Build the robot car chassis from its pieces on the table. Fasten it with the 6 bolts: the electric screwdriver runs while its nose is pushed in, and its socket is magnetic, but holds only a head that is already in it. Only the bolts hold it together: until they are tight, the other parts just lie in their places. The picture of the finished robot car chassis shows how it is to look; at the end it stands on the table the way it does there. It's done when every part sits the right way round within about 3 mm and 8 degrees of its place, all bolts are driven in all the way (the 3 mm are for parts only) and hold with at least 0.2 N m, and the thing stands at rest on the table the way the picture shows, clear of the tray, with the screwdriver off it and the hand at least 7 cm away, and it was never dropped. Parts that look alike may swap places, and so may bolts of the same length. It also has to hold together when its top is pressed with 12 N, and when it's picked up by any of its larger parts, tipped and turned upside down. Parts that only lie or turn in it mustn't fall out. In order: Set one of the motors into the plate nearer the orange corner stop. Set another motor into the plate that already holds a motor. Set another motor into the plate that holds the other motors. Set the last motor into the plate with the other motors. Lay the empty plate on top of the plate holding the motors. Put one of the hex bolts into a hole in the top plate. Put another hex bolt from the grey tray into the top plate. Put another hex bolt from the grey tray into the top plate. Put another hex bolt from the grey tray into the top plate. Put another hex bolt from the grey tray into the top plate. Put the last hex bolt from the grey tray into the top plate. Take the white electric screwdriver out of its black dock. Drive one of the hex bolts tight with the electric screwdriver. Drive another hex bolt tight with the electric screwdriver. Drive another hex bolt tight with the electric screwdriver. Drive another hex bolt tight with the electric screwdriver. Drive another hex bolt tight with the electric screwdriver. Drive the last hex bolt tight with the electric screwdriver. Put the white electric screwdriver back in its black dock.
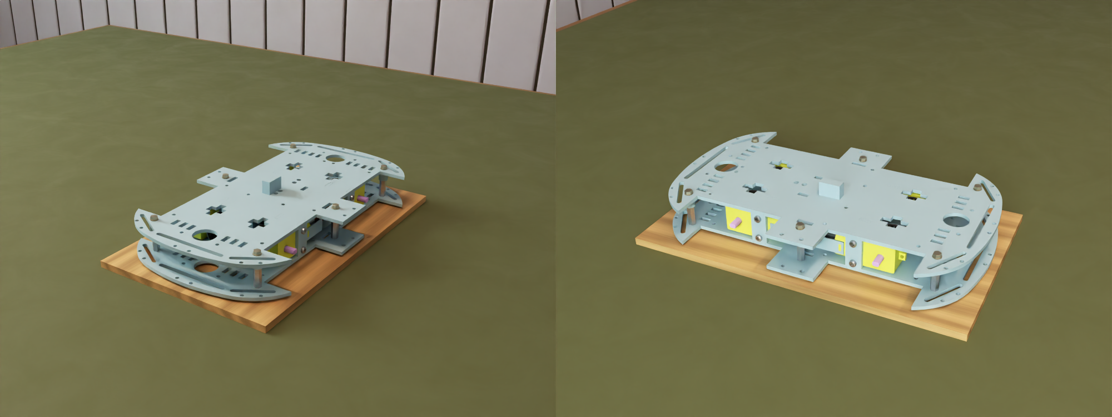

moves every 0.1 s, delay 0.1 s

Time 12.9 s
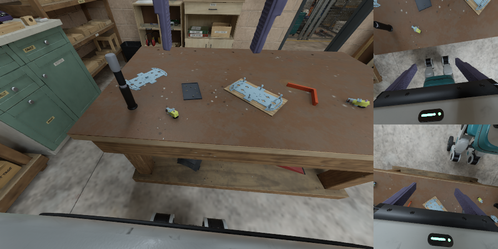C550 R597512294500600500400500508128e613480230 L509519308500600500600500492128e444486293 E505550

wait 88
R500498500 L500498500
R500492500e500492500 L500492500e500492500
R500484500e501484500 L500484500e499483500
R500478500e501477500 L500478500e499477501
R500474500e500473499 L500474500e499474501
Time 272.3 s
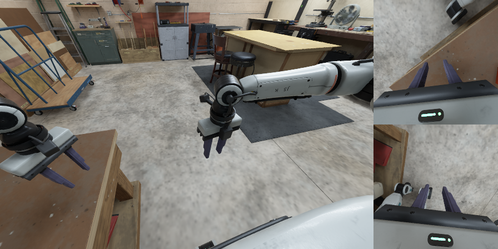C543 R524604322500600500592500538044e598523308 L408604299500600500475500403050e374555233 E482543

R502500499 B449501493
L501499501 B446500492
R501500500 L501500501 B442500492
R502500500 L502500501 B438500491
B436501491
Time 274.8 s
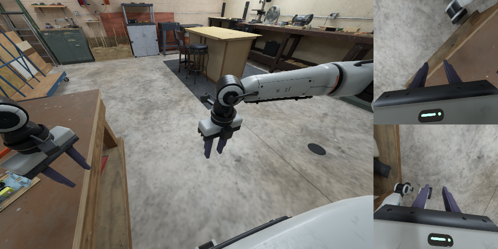C543 R525604322500600500592500538044e598524309 L408604300500600500475500403050e374555234 E482543

R498501501 L499501499 B475501496
B481500497
L499500500 B486500498
R499500501500499500500 L499500500500499500500 B492500499
L498501499 B497500501
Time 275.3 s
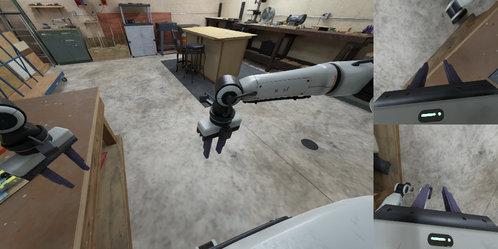C543 R524604322500600500592500538044e597524311 L407604299500600500475500403050e373555235 E482543

R497500501 L497501497 B500500507
R493500502500498500500 L495500494500498500500 B500500517
R487500502500497500500 L491500489500497500500 B500500528
R484500502500496500500 L488500485500496500500 B499500539
R483500502500495500500 L486500484500495500500 B499500549
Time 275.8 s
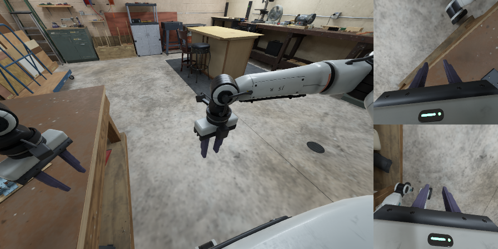C543 R520604323500600500591500542044e590523315 L404604295500600500479500402050e370554226 E482543

R483500502500495500500 L488500484500496500500 B500500557
R484500501500496500500 L490500485500496500500 B500500564
R487500501500497500500 L491500487500496500500 B500500569
R489500500500497500500 L492500489499497500500 B500500573
R491500500 L494500491499498500500 B500500576
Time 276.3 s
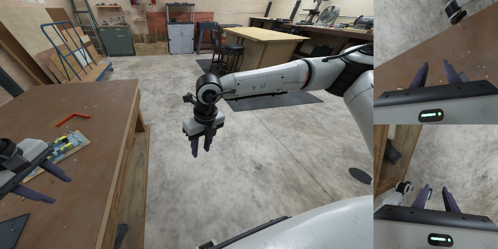C543 R511604324501600500587500549044e581523319 L398604287499600501487500401050e368551215 E482543

R494500500500498500500 L496500494 B500500577
L498500497500499500500 B500500575
R501500500501500501500 L500500500500500500500 B500500571
R503500500501501501500 L503500503 B500500567
R506500500500502500500 L505500506500502500500 B500500561
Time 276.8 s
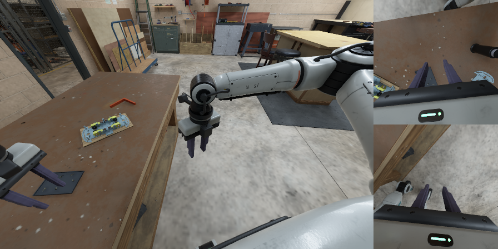C543 R510604324500600500586500551044e581523319 L397605285500600500489500401050e368551214 E482543

R509500500500503500500 L505500509500502500500 B500500553
R512500499500503500500 L507500511500503500500 B500500544
R514500499500503500500 L509499513500504500500 B500500534
R515500499500504500500 L511500515500504500500 B500500524
R517500498500504500500 L513500516500504500500 B500500513
